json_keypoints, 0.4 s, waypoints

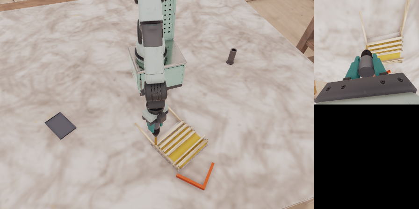R 393 -127 200, -1 0 -100, -42 91 0, 36. Camera 901 -280 1010, -59 19 -78, 30 95 0
{"arm": {"points": [394.3, -127.0, 319.7, 405.2, -152.5, 199.7, 381.7, -101.9, 199.7]}}

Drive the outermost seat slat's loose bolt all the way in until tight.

{"arm": {"points": [393.2, -126.2, 314.9, 396.8, -135.5, 194.9, 388.3, -117.2, 194.9]}}
